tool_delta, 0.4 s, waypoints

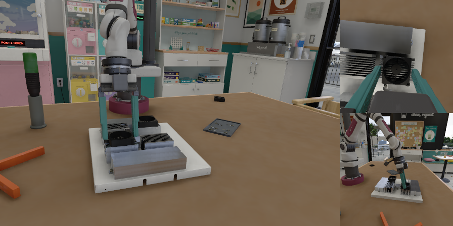R -106 219 517, 9 97 -25, -94 0 -35, 60. Camera 298, 2 30 95, 100 -5 0

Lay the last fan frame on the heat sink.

R511483441500500501500
